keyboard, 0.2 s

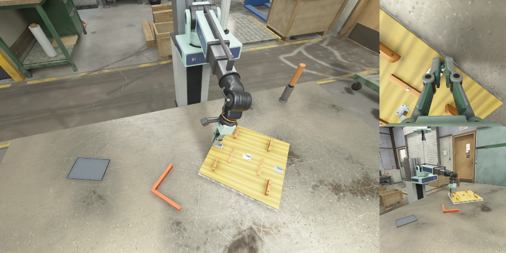R 110 628 432, -24 97 -8, -23 2 97, 7. Base. Camera 670, -1 77 64, 100 1 0

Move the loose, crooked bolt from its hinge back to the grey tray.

> d1 r1 s1 k1 j4
